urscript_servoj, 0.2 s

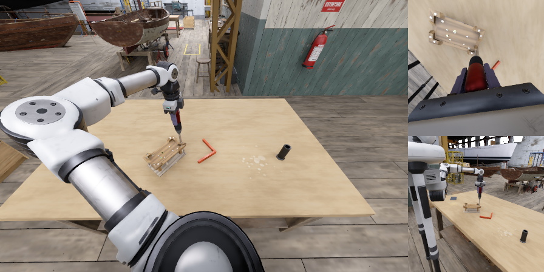R joints -61 115 97 92 65 83 -109, 763 133 262, 0 -1 -100, 99 -15 0, 36. Torso joints 648. Base. Head 0 46. Camera 250 0 681, 69 0 -72, 0 -100 0
servoj([-1.0655, 2.0006, 1.6955, 1.5982, 1.1336, 1.4465, -1.8962])
rq_move(171)
set_torso([0.648])
set_base([0.000, 0.000, 0.0000])
set_head([-0.0011, 0.8041])

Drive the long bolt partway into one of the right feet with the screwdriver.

servoj([-1.0641, 1.9994, 1.6995, 1.5997, 1.1372, 1.4441, -1.8975])
rq_move(255)
